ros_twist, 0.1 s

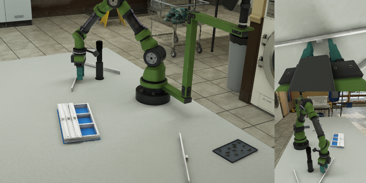R 225 -363 787, 0 0 -100, -51 -86 0, 46. Camera 950 1445 1538, -47 -79 -40, -87 50 3

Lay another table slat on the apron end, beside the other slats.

twist: {linear: {x: 0.052, y: -0.023, z: 0.000}, angular: {x: 0.00, y: 0.00, z: 0.00}}
gripper: {position: 0.046}
